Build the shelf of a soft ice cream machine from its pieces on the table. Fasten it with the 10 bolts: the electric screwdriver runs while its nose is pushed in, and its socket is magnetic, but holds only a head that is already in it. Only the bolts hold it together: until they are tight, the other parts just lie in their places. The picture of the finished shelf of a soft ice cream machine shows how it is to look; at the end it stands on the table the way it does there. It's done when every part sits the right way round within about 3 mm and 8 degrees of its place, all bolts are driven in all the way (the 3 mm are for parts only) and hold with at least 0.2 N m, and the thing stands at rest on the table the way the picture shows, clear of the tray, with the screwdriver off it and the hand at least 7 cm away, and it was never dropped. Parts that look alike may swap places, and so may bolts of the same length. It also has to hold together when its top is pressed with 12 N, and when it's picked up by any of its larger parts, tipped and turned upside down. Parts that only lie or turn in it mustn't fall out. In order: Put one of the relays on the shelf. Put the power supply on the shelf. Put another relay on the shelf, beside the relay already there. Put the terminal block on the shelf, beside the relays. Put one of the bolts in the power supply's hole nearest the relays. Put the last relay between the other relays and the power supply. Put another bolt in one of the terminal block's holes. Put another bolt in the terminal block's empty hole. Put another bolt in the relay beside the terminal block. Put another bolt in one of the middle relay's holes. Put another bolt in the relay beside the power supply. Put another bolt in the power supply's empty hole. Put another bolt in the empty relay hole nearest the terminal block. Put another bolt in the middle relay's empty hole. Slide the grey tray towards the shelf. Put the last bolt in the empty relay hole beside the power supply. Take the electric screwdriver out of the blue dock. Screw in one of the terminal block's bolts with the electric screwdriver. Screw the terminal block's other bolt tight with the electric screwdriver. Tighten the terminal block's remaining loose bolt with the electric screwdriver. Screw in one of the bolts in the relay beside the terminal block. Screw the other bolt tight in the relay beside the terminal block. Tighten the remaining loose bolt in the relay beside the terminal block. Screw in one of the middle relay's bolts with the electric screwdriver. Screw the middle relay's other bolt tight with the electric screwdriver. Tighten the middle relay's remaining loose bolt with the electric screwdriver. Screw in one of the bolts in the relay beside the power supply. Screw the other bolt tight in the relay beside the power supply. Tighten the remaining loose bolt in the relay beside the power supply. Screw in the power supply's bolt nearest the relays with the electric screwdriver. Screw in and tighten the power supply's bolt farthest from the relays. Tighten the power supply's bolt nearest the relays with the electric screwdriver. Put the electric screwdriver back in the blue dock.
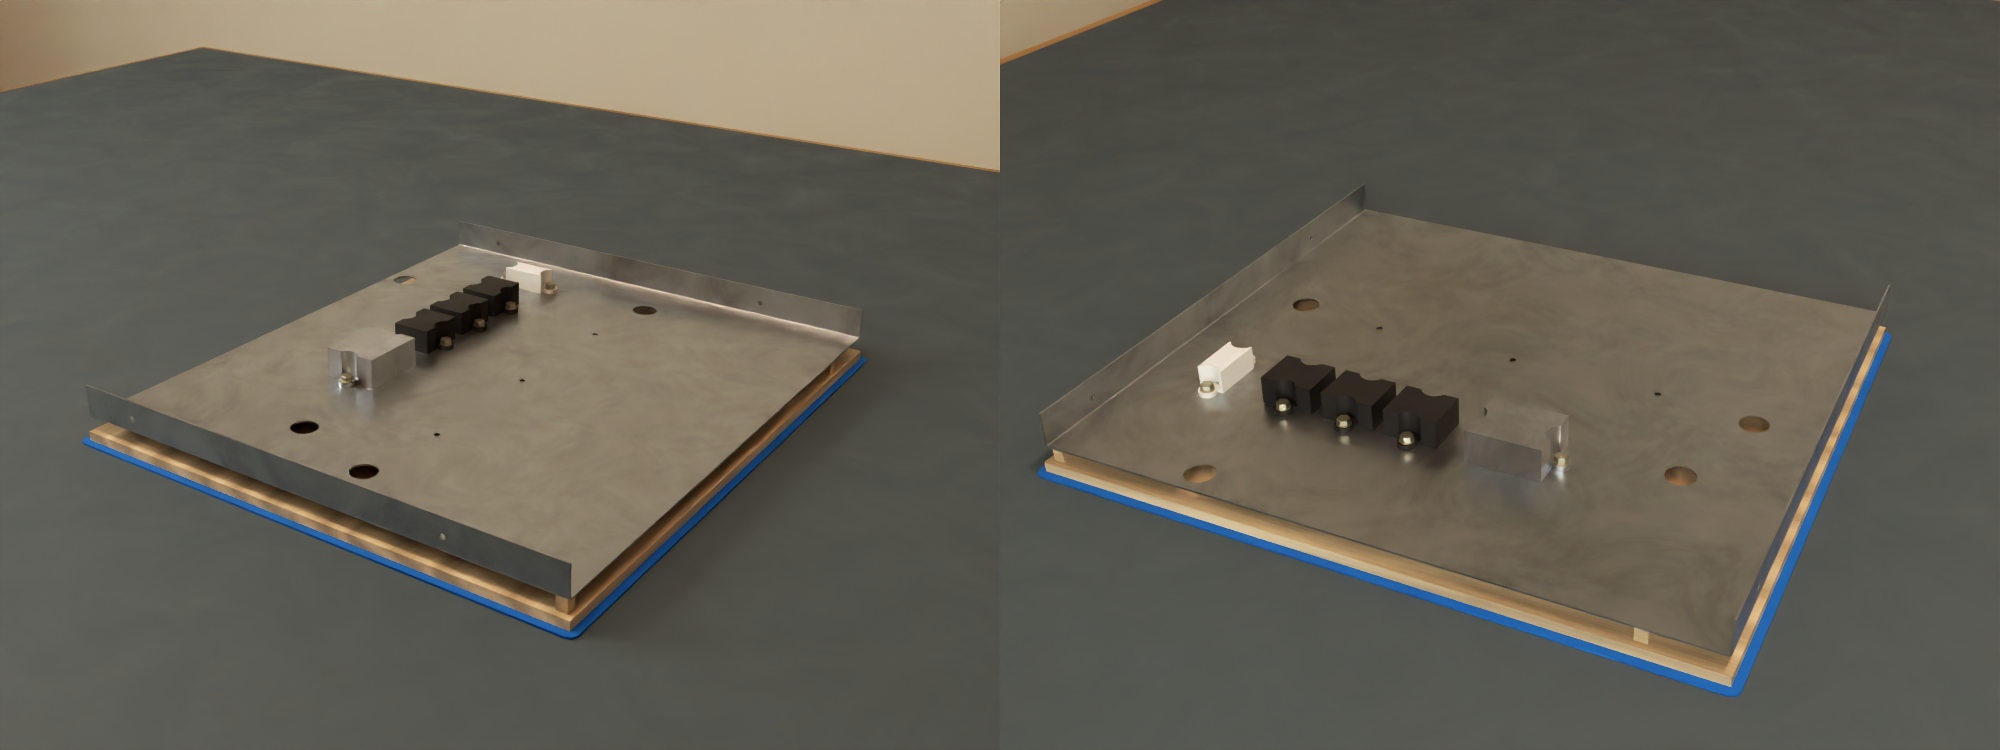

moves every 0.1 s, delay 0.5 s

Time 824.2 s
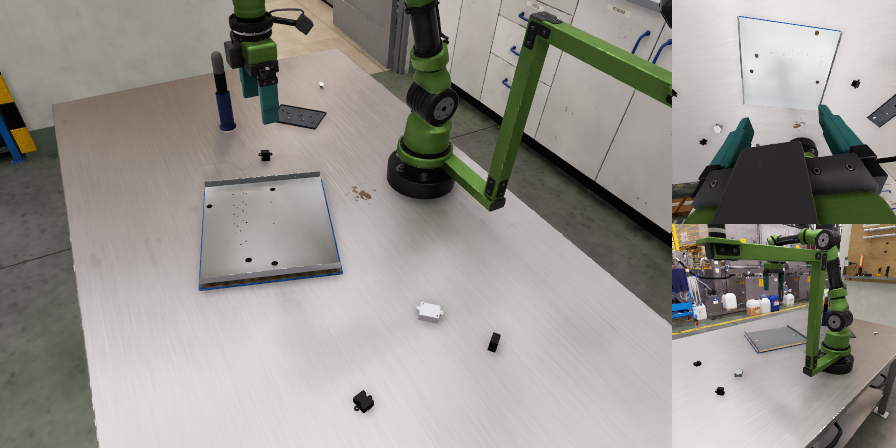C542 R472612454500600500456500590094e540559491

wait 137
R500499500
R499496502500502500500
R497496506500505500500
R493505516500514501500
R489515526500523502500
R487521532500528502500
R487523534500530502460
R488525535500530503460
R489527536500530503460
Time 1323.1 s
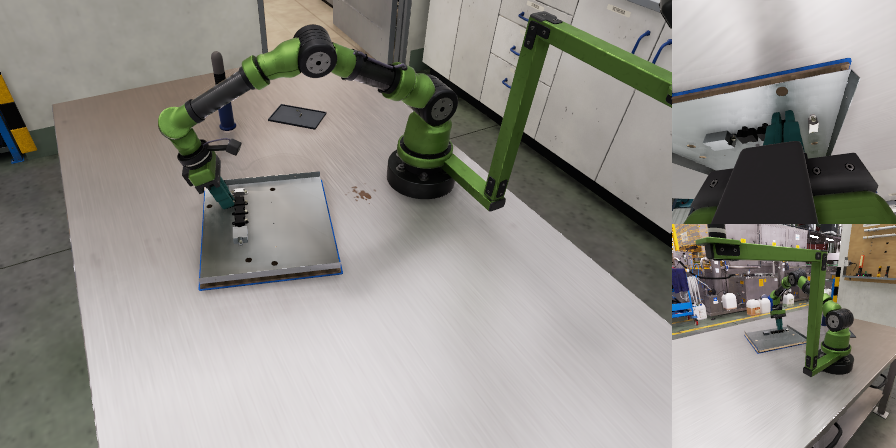C542 R445683471533594505485500599006e496596478

hold
hold
hold
hold
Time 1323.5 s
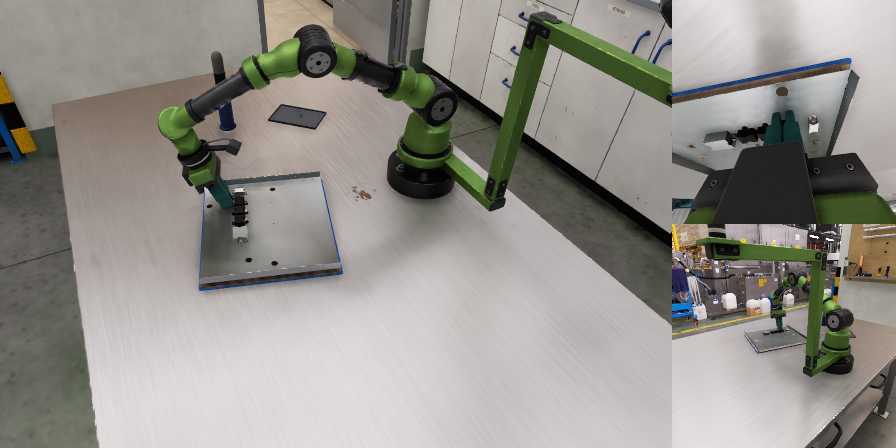C542 R445683471533594505485500599006e496596478

hold
hold
hold
hold
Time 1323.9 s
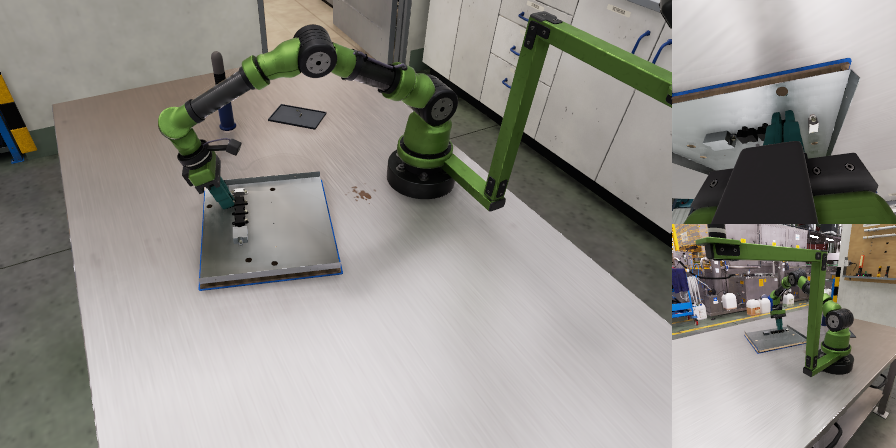C542 R445683471533594505485500599006e496596478

hold
hold
hold
hold
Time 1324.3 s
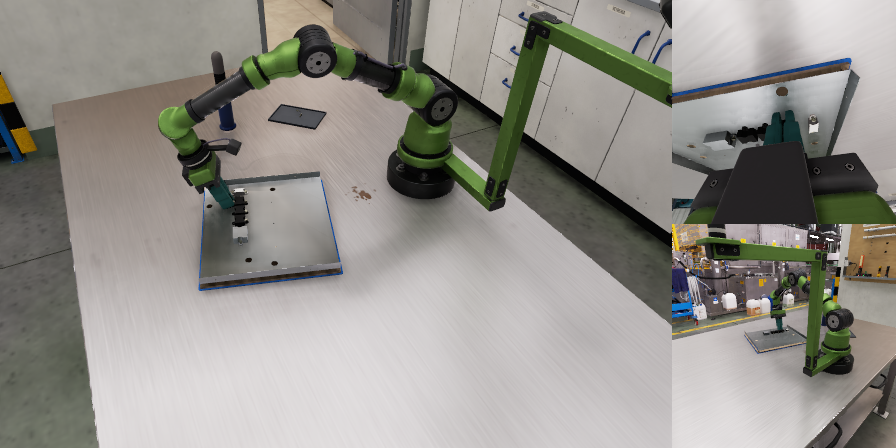C542 R445683471533594505485500599006e496596478

hold
hold
hold
hold
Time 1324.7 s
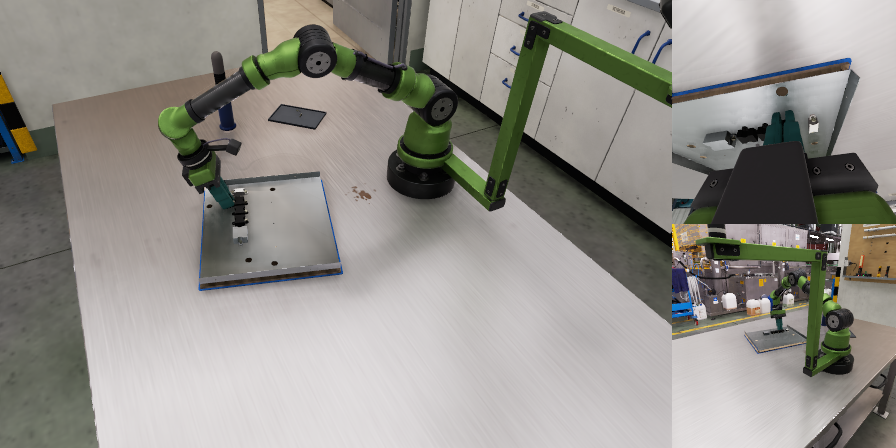C542 R445683471533594505485500599006e496596478

hold
hold
hold
hold
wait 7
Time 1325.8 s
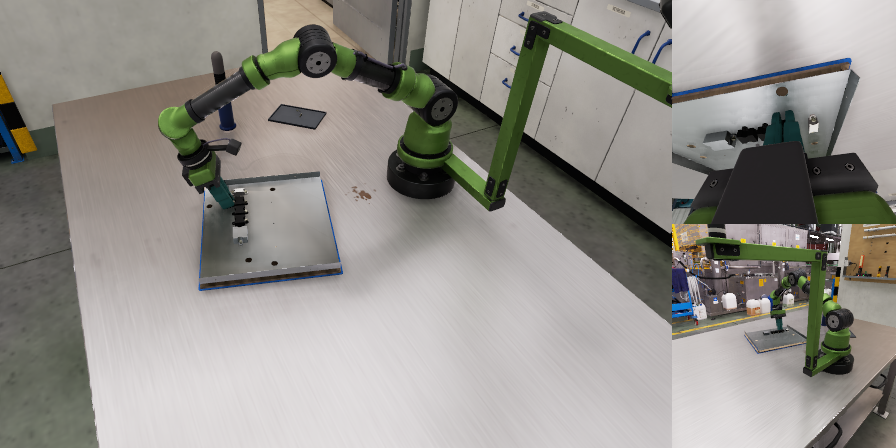C542 R445683471533594505485500599006e496596478

hold
hold
hold
hold
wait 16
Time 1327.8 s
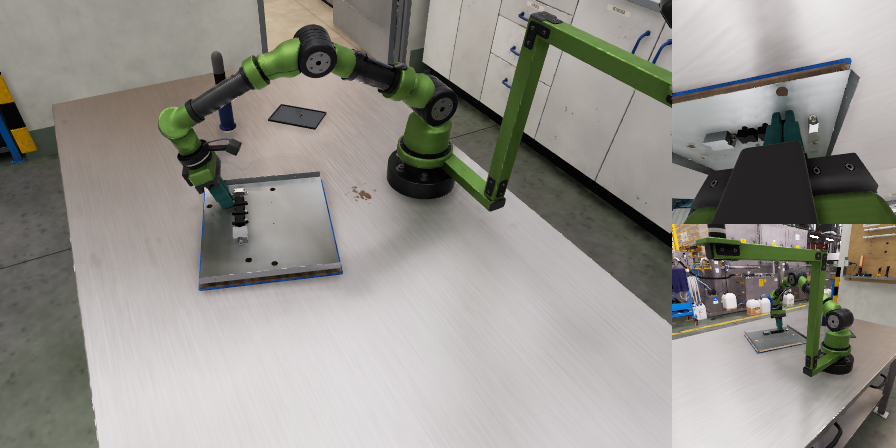C542 R445683471533594505485500599006e496596478

hold
hold
hold
hold
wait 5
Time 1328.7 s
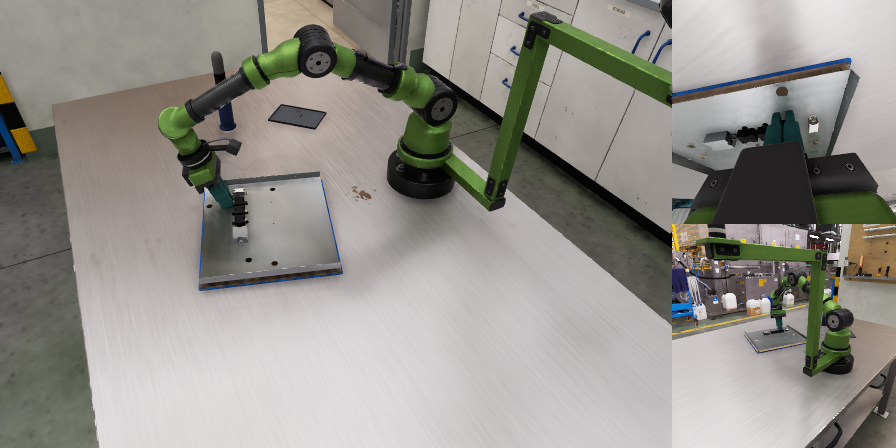C542 R445683471533594505485500599006e496596478

hold
hold
hold
hold
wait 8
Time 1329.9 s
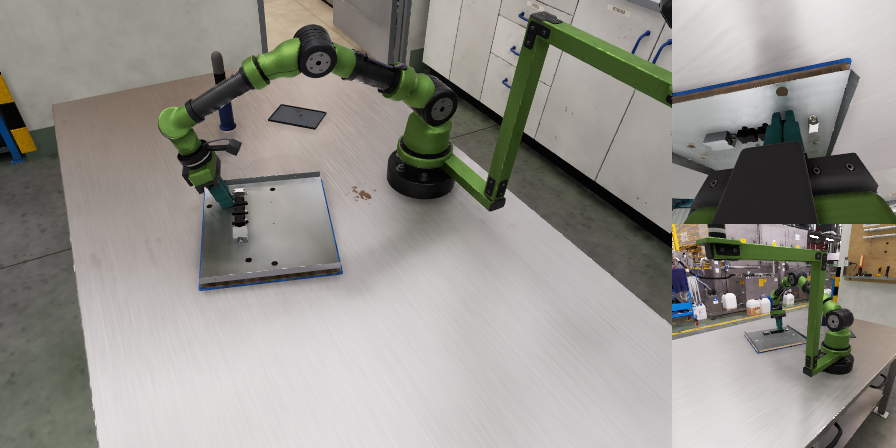C542 R445683471533594505485500599006e496596478

hold
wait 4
R500500500500500500515
R500500500500500500505
hold
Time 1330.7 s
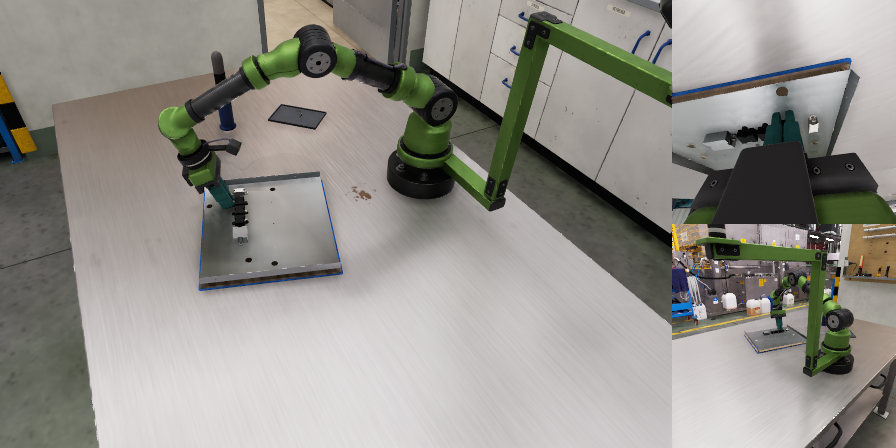C542 R445683471533594505485500599006e496596478

hold
R500500500500500500494
hold
hold
R500495501
